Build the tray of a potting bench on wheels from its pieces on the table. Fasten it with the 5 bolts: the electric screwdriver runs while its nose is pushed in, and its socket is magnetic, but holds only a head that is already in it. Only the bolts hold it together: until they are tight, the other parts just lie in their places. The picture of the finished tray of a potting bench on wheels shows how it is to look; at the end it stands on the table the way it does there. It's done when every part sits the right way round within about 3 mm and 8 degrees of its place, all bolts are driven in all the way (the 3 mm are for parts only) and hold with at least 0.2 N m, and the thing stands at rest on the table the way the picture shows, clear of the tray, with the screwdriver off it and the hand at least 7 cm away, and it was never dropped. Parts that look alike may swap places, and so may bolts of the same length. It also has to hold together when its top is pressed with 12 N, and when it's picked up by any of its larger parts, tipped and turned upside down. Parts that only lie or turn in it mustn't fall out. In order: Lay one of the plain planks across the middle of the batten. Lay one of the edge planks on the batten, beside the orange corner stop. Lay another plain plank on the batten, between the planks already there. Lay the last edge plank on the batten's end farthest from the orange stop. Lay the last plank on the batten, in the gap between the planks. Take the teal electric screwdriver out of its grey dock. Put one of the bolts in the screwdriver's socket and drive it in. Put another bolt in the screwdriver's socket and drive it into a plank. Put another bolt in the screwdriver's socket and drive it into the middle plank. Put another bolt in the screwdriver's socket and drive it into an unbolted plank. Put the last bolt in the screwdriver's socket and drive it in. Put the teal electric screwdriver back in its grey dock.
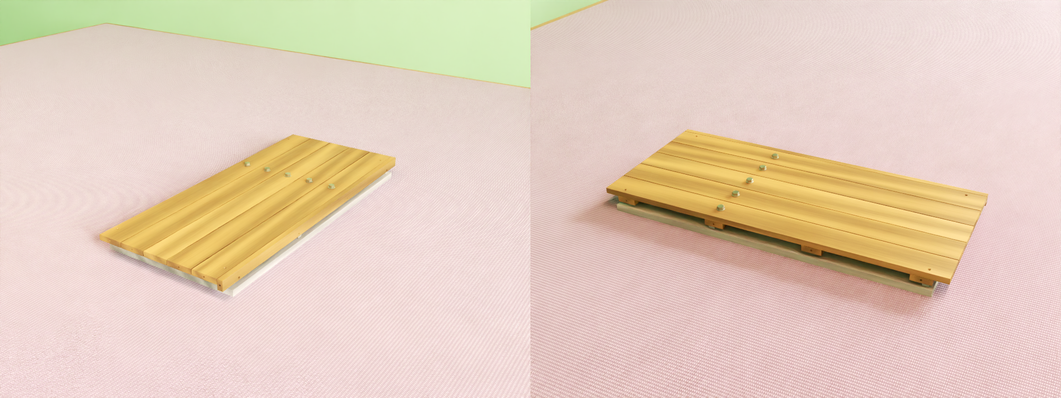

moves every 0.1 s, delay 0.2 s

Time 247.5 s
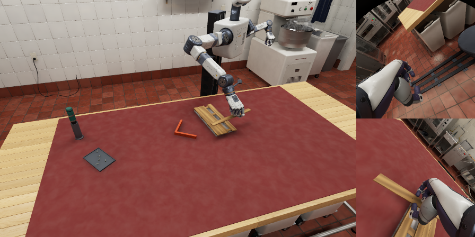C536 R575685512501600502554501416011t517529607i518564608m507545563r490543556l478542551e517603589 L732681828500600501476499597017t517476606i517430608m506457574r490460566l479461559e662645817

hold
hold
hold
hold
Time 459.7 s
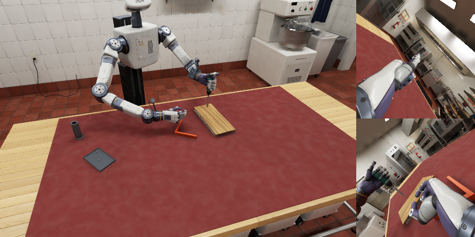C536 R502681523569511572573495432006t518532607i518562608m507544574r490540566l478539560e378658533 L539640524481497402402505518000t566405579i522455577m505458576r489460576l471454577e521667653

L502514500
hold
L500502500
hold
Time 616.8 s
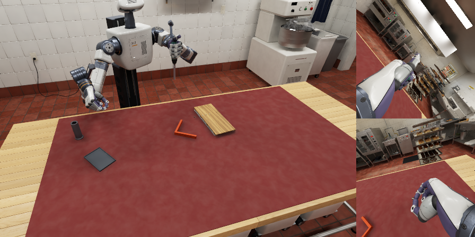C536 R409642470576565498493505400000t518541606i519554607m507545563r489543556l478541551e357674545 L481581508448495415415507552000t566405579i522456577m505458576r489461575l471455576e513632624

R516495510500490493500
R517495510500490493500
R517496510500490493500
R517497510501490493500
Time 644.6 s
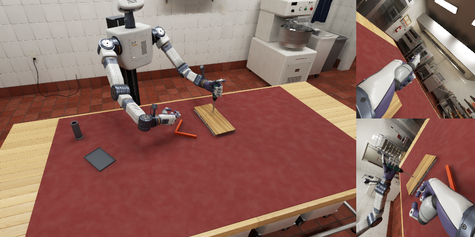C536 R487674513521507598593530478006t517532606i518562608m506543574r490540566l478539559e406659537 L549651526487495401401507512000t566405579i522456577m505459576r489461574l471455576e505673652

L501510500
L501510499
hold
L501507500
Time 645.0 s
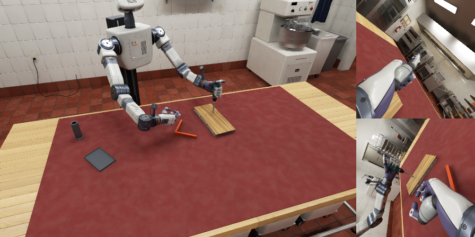C536 R487674513521507598593530478006t517532606i518562608m506543574r490540566l478539559e406659537 L549652526487495401401507512000t566405579i522456577m505458576r489461575l471455576e504674651

hold
hold
L501507501
hold
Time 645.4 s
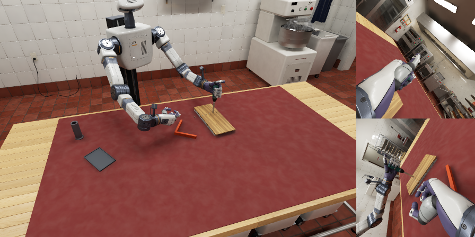C536 R487674513521507598593530478006t517532606i518562608m506543574r490540566l478539559e406659537 L549652526487496401401508513000t566405579i522456577m505458576r489461575l471455576e504674651

hold
hold
L501507501
hold
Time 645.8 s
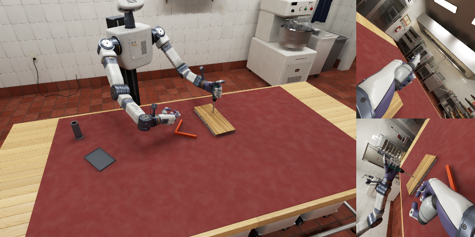C536 R487674513521507598593530478006t517532606i518562608m506543574r490540566l478539559e406659537 L549653526487496401401508513000t566405579i522456577m505458576r489461575l471455576e504674651

hold
L501507500
hold
hold
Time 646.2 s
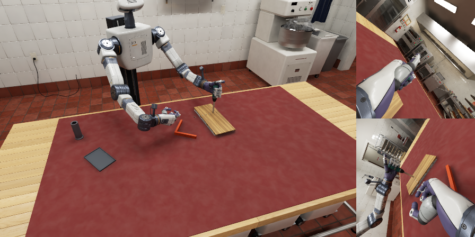C536 R487674513521507598593530478006t517532606i518562608m506543574r490540566l478539559e406659537 L549653526487496401401508512000t566405579i522456577m505458576r489461575l471455576e504674652

hold
hold
L502507501
hold
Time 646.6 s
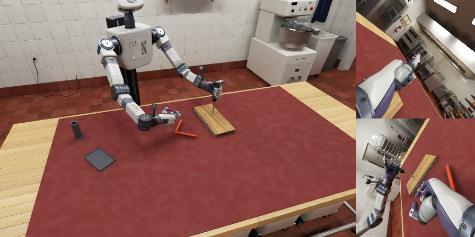C536 R487674513521507598593530478006t517532606i518562608m506543574r490540566l478539559e406659537 L549653526487496401401508512000t566405579i522456577m505458576r489461575l471455576e503674651

hold
hold
L501508500
hold
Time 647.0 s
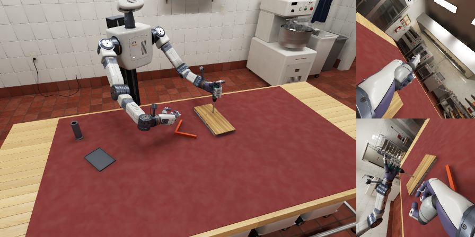C536 R487674513521507598593530478006t517532606i518562608m506543574r490540566l478539559e406659537 L549653526487496401401508512000t566405579i522456577m505458576r489461575l471455576e503674651

hold
hold
hold
hold
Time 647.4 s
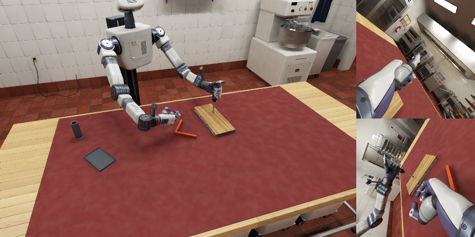C536 R487674513521507598593530478006t517532606i518562608m506543574r490540566l478539559e406659537 L549653526487496401401508513000t566405579i522456577m505458576r489461575l471455576e503674651

hold
L501507501
hold
hold
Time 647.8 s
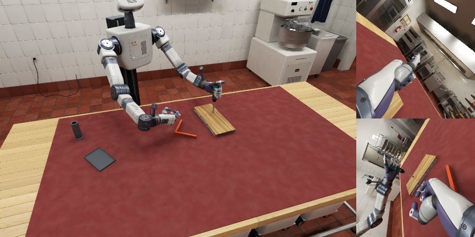C536 R487674513521507598593530478006t517532606i518562608m506543574r490540566l478539559e406659537 L549653526487496401401508513000t566405579i522456577m505458576r489461575l471455576e503674651

hold
hold
hold
hold
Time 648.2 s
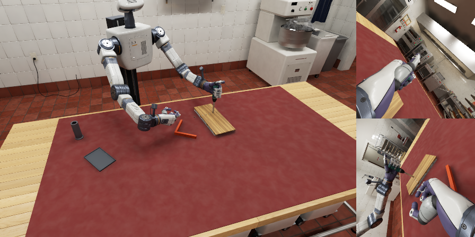C536 R487674513521507598593530478006t517532606i518562608m506543574r490540566l478539559e406659537 L549653526487496401401508512000t566405579i522456577m505458576r489461575l471455576e503674651

L501508501
hold
L501508500
hold
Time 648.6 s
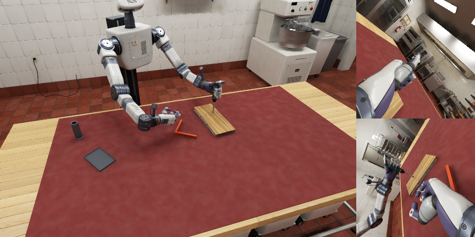C536 R487674513521507598593530478006t517532606i518562608m506543574r490540566l478539559e406659537 L549653526487496401401508512000t566405579i522456577m505458576r489461575l471455576e503674651

hold
L502507500
hold
hold
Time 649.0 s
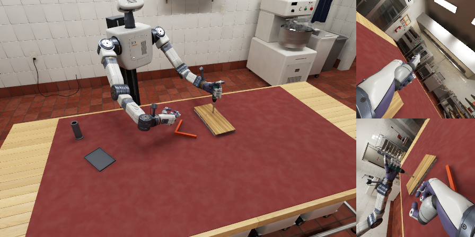C536 R487674513521507598593530478006t517532606i518562608m506543574r490540566l478539559e406659537 L549653526487496401401508513000t566405579i522456577m505458576r489461575l471455576e503674651

hold
L501507501
hold
L501505501
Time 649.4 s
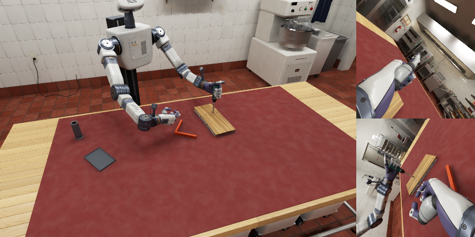C536 R487674513521507598593530478006t517532606i518562608m506543574r490540566l478539559e406659537 L549654526487496401401508513000t566405579i522456577m505458576r489461575l471455576e503674651

L501502500m500500495
L502500500
L502499500
L501499501
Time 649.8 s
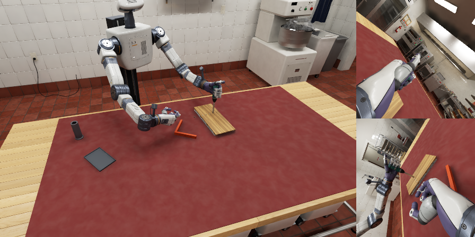C536 R487674513521507598593530478006t517532606i518562608m506543574r490540566l478539559e406659537 L549653526487496401401507512000t566405579i522456577m505458576r489461575l471455576e503674651

hold
hold
hold
hold
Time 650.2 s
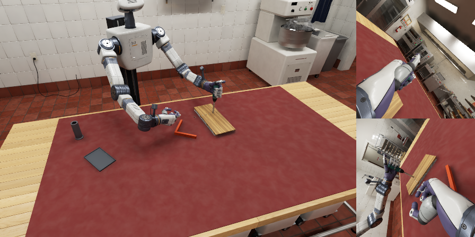C536 R487674513521507598593530478006t517532606i518562608m506543574r490540566l478539559e406659537 L550652526487495401401507512000t566405579i522456577m505458576r489461575l471455576e504674651

hold
hold
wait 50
L503500499501500502500
L509499499501500505500
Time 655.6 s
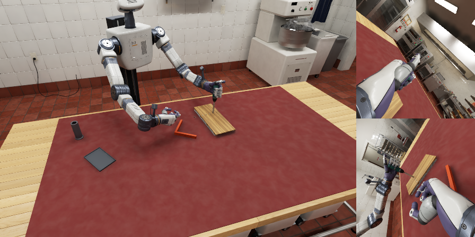C536 R487674513521507598593530478006t517532606i518562608m506543574r490540566l478539559e406659537 L550652526487495401401507512000t566405579i522456577m505458576r489461575l471455576e503674651

L517498498502500509500
L523499496502500513500e524476500
L526500496502500516500
L525502497502500516500
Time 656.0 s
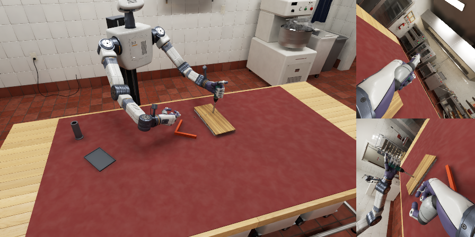C536 R487674513521507598593530478006t517532606i518562608m506543574r490540566l478539559e406659537 L554653525488496401401498512000t566405579i522456577m505458576r489461575l471455576e507671651

L524504498503500516500r500500496
L523507497503500515500
L520506498502500513500
L515505499502500510500
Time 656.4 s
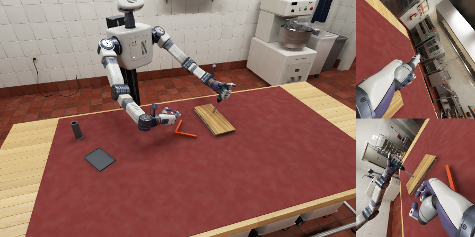C536 R487674513521507598593530478006t517532606i518562608m506543574r490540566l478539559e406659537 L564654524489496401404477512000t566405579i522456577m505459575r489461574l471455576e515661651

L509502500501500506500
L504499500501500503500
L500496500
L500494500
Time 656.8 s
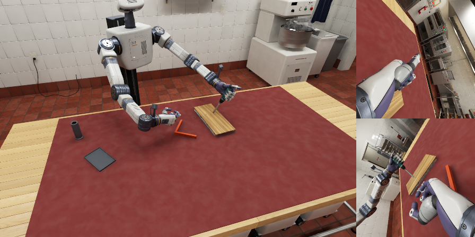C536 R487674513521507598593530478006t517532606i518562608m506543574r490540566l478539559e406659537 L569656523490496401407465511000t566405579i522456577m505459575r489461574l471455576e520654649

L499492500
L500490500
L499487500
L500486501
